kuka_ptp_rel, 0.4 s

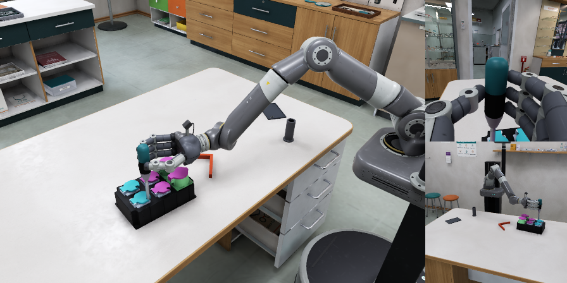R joints -29 55 20 87 123 57 -94, 598 682 239, 31 95 0, 95 -31 0, 29, tips 0 -28 175, 30 25 178, 0 24 178, -30 24 178. Torso joints 680. Base. Camera -129 1197 915, 55 -61 -57, -74 -67 1

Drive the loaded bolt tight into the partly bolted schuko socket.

PTP_REL {A1 0.09, A2 0.29, A3 -0.09, A4 -0.10, A5 -0.24, A6 0.25, A7 -0.06}
GRIP(14.9)
